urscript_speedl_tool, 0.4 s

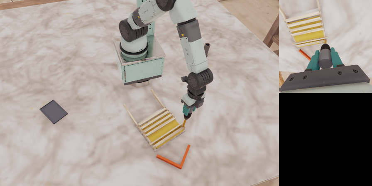R 237 816 545, -1 100 -1, 83 1 55, 36. Camera 1010, 0 78 62, 100 0 0

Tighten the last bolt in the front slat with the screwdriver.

speedl(in_tool([0.001, -0.007, -0.013, 0.00, 0.00, 0.00]), a=5)
rq_move(254)
